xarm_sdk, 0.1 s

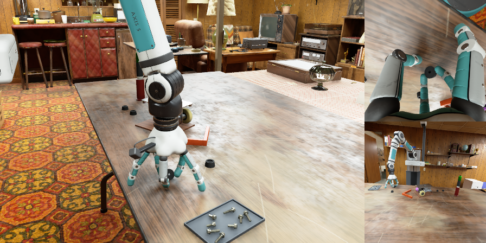R 485 -188 20, 5 10 -99, 51 85 11, 41, tips 0 -25 144, 89 -29 145, 20 22 145, -20 22 145, -89 -29 145. Base. Camera 230 -858 437, 38 86 -35, 92 -40 0
arm.set_servo_cartesian([484.9, -187.6, 20.0, 173.6, -0.3, 149.3])
arm.set_gripper_position(218)
arm.move_thumb(0.0, -24.9, 143.6)
arm.move_index(89.2, -28.8, 144.7)
arm.move_middle(20.2, 22.4, 145.3)
arm.move_ring(-20.2, 22.1, 145.0)
arm.move_little(-89.5, -28.9, 145.1)
base.move(0.0, 0.0, 0.0)

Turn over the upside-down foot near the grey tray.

arm.set_servo_cartesian([482.3, -192.9, 17.2, 174.9, -0.2, 149.3])
arm.set_gripper_position(129)
arm.move_thumb(0.0, -24.8, 143.6)
arm.move_index(89.9, -29.0, 144.5)
arm.move_middle(15.5, 21.3, 144.4)
arm.move_ring(-15.6, 20.9, 143.8)
arm.move_little(-89.7, -28.9, 145.1)
